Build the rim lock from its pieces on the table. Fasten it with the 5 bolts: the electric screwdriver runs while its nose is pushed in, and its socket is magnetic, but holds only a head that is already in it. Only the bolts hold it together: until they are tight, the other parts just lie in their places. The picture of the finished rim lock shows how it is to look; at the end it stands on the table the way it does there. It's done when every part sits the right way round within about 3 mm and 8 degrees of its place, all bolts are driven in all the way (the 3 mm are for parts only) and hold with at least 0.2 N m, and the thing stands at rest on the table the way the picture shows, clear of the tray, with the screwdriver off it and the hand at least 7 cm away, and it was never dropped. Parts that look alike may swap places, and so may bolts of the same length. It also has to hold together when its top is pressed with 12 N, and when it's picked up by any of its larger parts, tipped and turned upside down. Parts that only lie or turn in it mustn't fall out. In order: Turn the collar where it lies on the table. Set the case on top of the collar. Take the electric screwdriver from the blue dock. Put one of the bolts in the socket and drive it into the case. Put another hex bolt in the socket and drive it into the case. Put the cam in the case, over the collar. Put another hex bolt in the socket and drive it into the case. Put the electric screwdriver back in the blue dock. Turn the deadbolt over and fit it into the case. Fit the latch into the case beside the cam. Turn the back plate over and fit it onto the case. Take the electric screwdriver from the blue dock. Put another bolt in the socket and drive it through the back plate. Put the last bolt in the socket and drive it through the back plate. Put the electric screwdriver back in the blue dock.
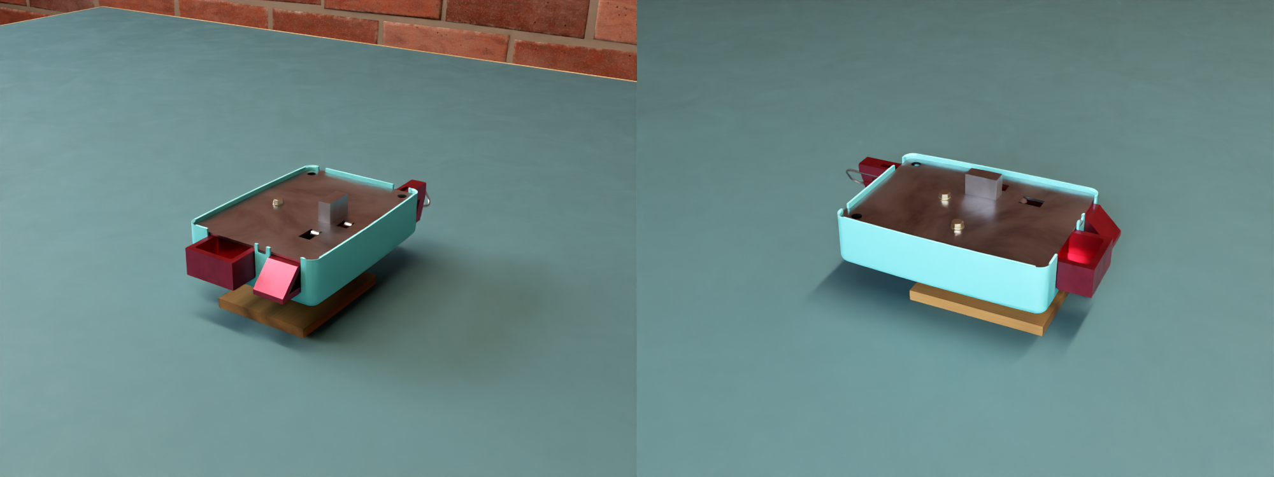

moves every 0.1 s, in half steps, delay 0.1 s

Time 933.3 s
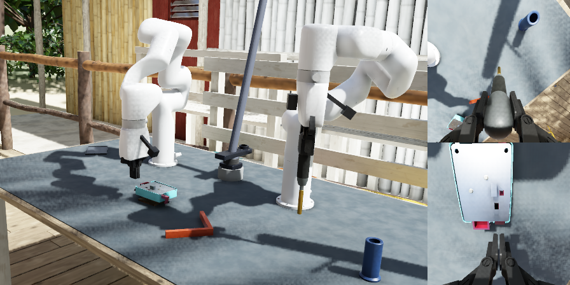C513 R438611594503600500437502423002e460494680 L561562505499600500499500400035e628515585

L583494436500442500500e483482506
L579494437500442500500
L583494436500442500500e479480490
L579492437500444500500
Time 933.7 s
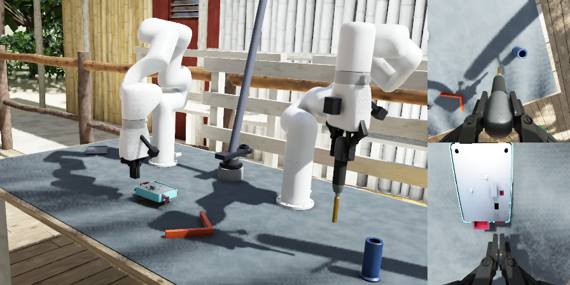C513 R438611594503600500437502423002e460494680 L581561489498600500547501412035e623510586

L573494443500448500500e480484480
L559492451500456500500
L541494467500470500500
L522496480499482499500
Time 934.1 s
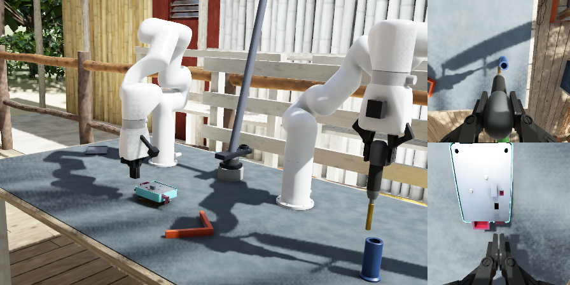C513 R438611594503600500437502423002e460494680 L593560479498600501572502431035e620507582

hold
L501498499
hold
hold
hold
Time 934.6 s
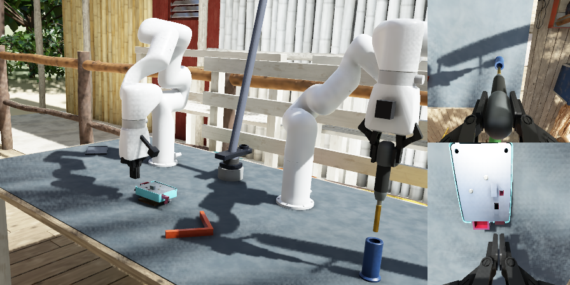C513 R438611594503600500437502423002e461494680 L595560478498600500576501435035e619507581

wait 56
L500502500
L500516500
L500534500e514510500
L500554500
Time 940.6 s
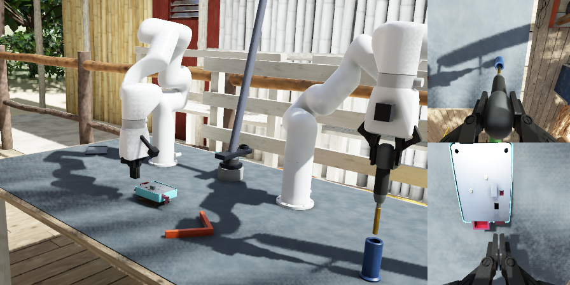C513 R438611594503600500437502423002e461494680 L595564478498600500576501435035e620508581

L497566500
L497570500e516514498
L500564500
L501550501
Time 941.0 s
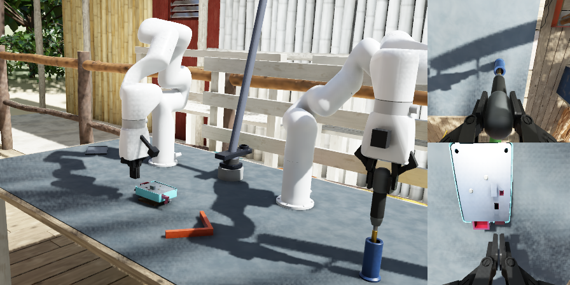C513 R438611594503600500437502423002e461494680 L595577477498600500576501435035e622510580

L497532500
hold
L500502500
hold
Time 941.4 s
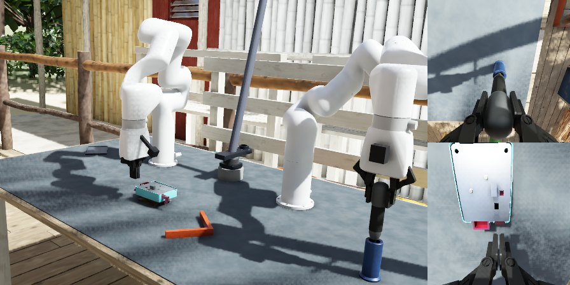C513 R438611594503600500437502423002e461494680 L595583477498600500576501435035e623511580

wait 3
L500498500
L500502500
L500506500
L500508500
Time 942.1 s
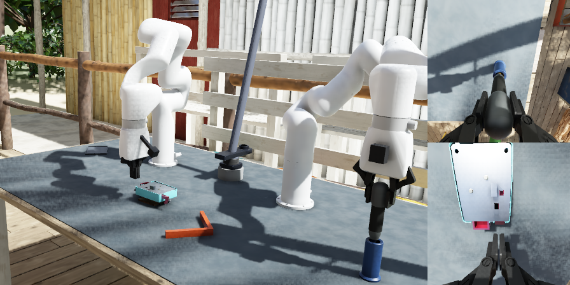C513 R438611594503600500437502423002e461494680 L595583478498600500576501435035e623511580

L501508499
L501508499
L501508501
L501506501
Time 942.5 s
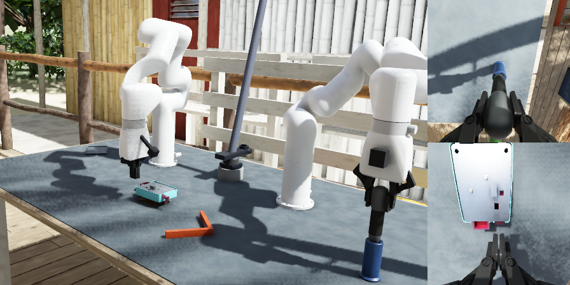C513 R438611594503600500437502423002e461494680 L595586477498600500576501435035e624511580

L501504501
hold
hold
hold
